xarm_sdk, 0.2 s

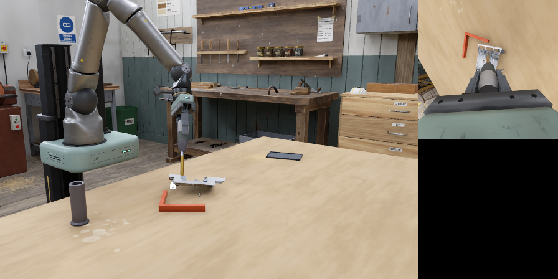R 449 112 181, 32 -34 -89, -80 41 -44, 36. Base. Camera 1281 -792 430, -61 76 -22, 78 62 0
arm.set_servo_cartesian([449.4, 112.3, 180.8, -153.5, -7.8, -121.2])
arm.set_gripper_position(276)
base.move(0.0, 0.0, 0.0)

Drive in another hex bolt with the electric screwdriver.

arm.set_servo_cartesian([449.4, 112.5, 181.4, -153.4, -7.8, -121.1])
arm.set_gripper_position(3)
